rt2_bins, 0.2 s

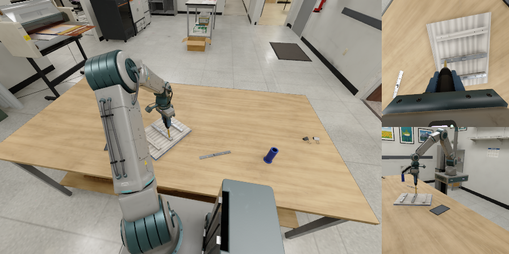R 180 -513 163, 0 1 -100, 81 -59 0, 29. Base. Head -80 47. Camera -63 71 785, 12 -67 -73, -98 -17 0

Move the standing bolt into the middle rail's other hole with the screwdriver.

0 128 128 130 128 128 128 210 128 128 128 128 128
